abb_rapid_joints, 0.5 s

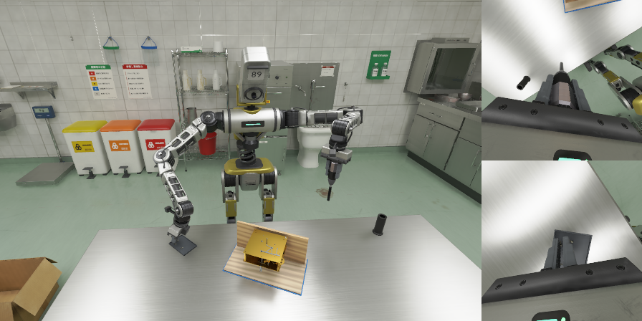R joints 48 52 -77 79 56 -84 148, 403 -404 793, -17 -33 -93, -90 43 1, 7. L joints 109 61 -99 103 100 -95 -9, 429 300 1113, -1 1 -100, -77 -64 0, 33. Torso joints 490. Base. Camera 1336 -185 1650, -89 9 -44, 10 99 0
T_ROB_R: MoveAbsJ [48.0,51.7,-76.8,78.6,55.6,-83.8,147.8], vmax, fine, tool0;
T_ROB_R: g_MoveTo 7.1;
T_ROB_L: MoveAbsJ [109.1,61.4,-99.4,103.1,100.5,-95.5,-8.6], vmax, fine, tool0;
T_ROB_L: g_MoveTo 32.6;
Set_torso [490.0];
Set_base [0.0,0.0,0.0];

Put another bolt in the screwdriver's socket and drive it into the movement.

T_ROB_R: MoveAbsJ [47.6,50.7,-76.9,76.2,55.4,-82.5,146.7], vmax, fine, tool0;
T_ROB_R: g_MoveTo 8.6;
T_ROB_L: MoveAbsJ [109.2,61.4,-99.4,103.1,100.6,-95.6,-8.6], vmax, fine, tool0;
T_ROB_L: g_MoveTo 22.7;
Set_base [0.0,-0.1,0.0];
